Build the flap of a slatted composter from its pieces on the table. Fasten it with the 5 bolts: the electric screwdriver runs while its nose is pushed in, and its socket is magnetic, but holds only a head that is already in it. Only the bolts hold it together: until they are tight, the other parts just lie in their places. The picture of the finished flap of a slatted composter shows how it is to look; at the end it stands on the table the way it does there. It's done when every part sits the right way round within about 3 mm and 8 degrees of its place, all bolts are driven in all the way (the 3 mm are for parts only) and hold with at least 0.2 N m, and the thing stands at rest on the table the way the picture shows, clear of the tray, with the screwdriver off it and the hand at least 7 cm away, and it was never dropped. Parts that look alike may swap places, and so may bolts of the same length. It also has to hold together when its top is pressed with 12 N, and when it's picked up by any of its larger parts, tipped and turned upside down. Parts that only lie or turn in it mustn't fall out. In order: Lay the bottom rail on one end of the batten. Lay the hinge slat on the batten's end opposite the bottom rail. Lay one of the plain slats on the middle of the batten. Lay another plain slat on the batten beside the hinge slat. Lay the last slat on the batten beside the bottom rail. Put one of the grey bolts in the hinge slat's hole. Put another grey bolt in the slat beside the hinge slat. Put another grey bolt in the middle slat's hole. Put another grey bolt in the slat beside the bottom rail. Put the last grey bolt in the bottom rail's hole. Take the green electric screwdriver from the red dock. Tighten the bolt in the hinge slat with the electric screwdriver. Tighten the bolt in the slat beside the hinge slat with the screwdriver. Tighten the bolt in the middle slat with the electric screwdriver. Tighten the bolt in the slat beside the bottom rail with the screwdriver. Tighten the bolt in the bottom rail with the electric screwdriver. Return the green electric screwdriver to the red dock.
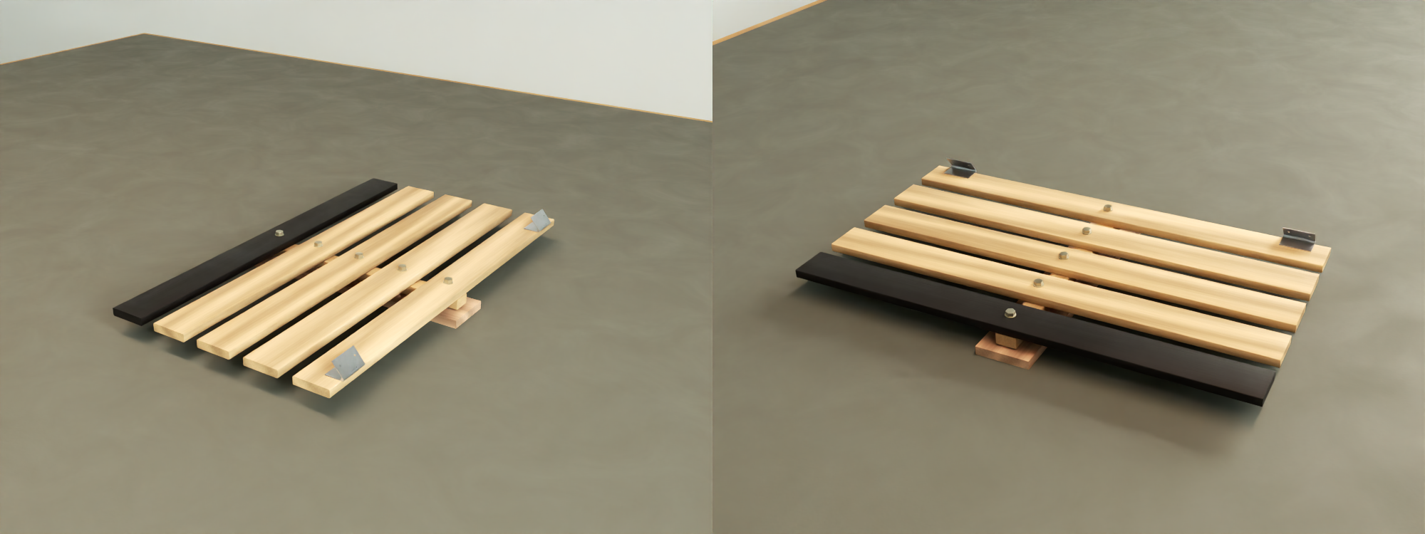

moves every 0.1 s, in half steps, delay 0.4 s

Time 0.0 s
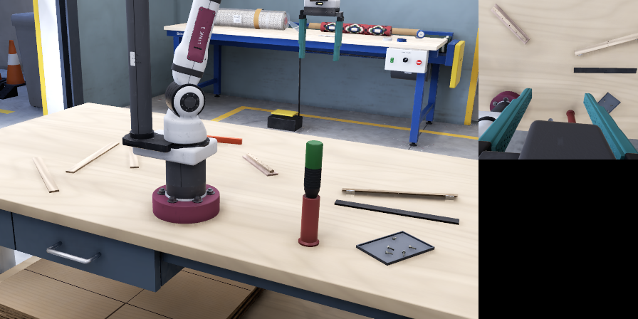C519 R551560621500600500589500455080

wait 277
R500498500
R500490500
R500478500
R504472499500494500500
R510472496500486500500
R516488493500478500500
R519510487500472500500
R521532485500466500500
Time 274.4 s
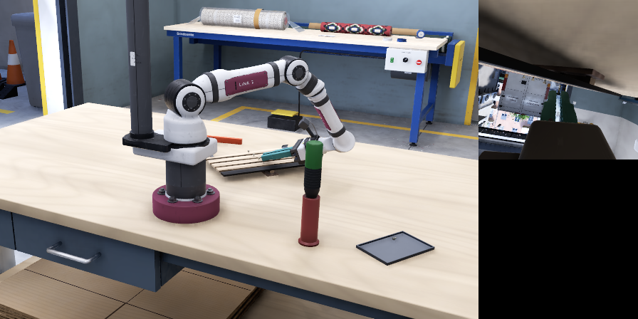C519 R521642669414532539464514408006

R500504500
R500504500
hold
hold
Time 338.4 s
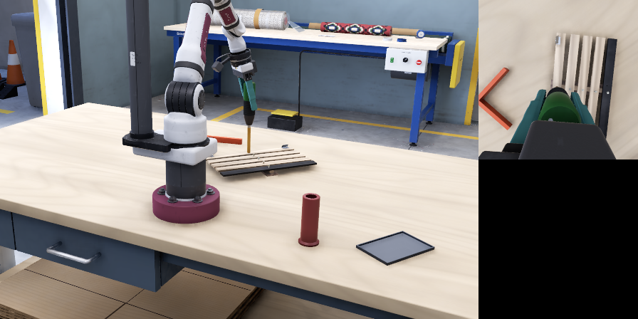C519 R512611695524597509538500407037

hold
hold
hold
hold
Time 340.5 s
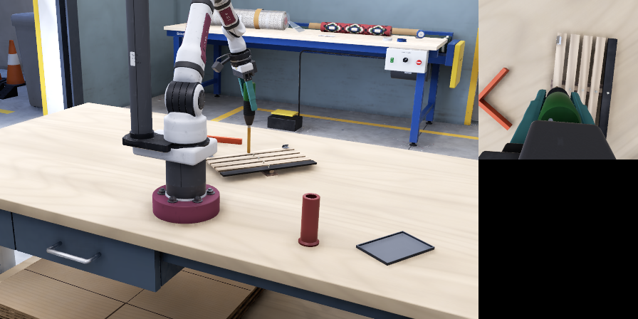C519 R512611695524597509538500407037

R501512499
R500506497
R499500499
R499496499
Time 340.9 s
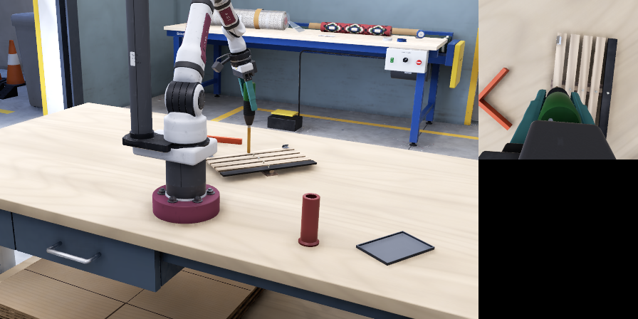C519 R512611695524597509538500407037

R499498501
R497500503
R496500510496500499500
R494500514493500499500
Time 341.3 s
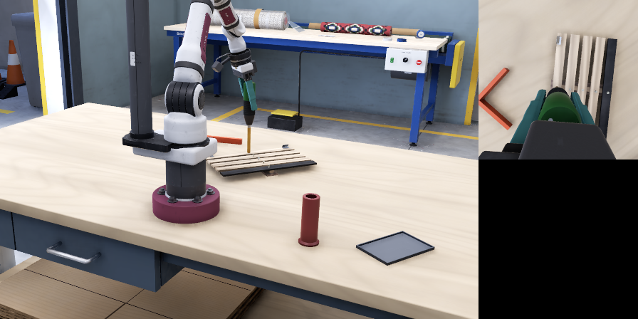C519 R512610695524597510538500407037

R493502518492500497500
R491502520492500497500
R491502520492500497500
R493504518492498497500
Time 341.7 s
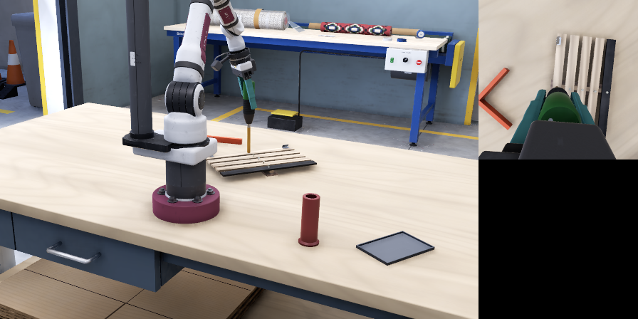C519 R511610696525597506538496408037

R494504520492498497500
R494504520492500497500
R493504521493500496500
R491506520493498496500
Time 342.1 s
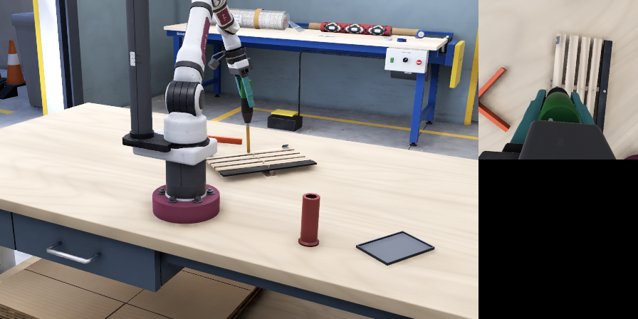C519 R510610700529596497537486408037

R494506520493498496500
R494508520490498496500
R494510520490500496500
R494510520492500494500
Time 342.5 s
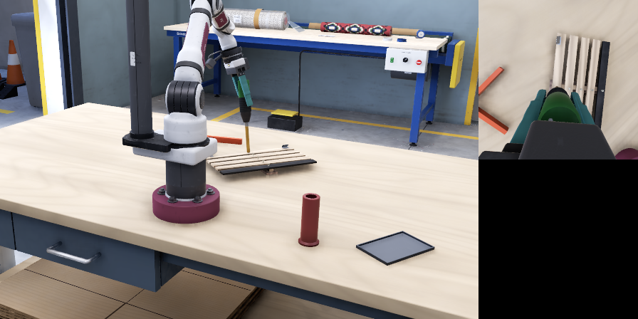C519 R508610703532594488536476410037

R494510517493498496500
R494508517494498497500
R497506514496498499500
R498504513499500499500
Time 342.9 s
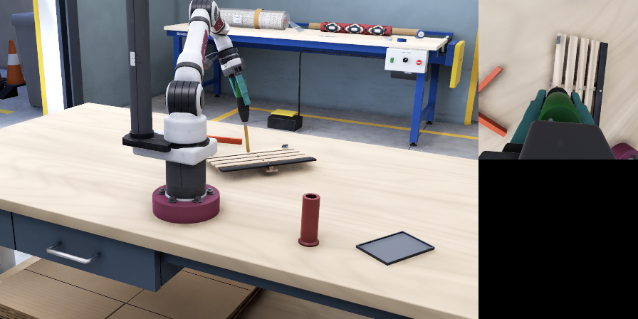C519 R507612707536591479535466413037

R500498508500500500500
R501494504
R503490503
R501490499
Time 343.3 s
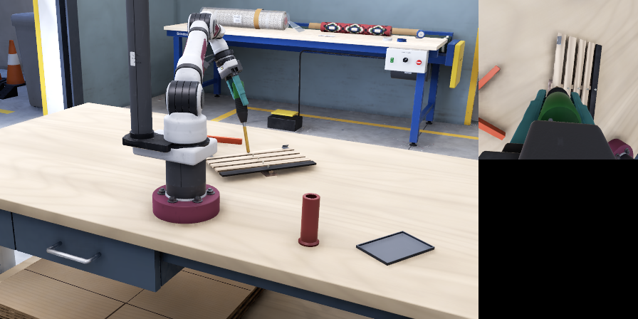C519 R506613709539588472535458416037

hold
hold
hold
hold
